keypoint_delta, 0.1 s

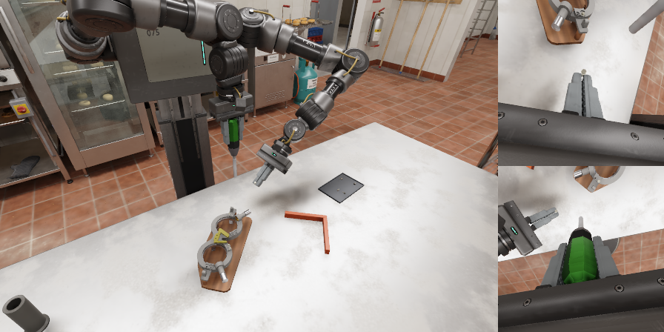R -52 377 653, 0 100 0, -85 0 -53, 33. L 20 565 678, -59 67 -45, -72 -19 66, 2. Base. Camera 642, -1 59 81, 100 2 0

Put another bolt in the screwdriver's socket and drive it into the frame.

R500499500473500483527500517 L464501498502489480494482484 B500500500
